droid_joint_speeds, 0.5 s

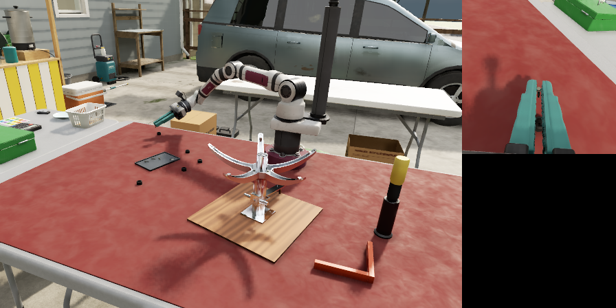R joints 113 78 53 56 79 21, -24 -613 62, 76 -52 -40, -50 -85 16, 6. Camera 1217 218 557, -86 -32 -40, -36 93 3

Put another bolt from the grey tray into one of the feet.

[0.11, 0.22, -0.31, 0.20, -0.02, 0.42, 1.00]
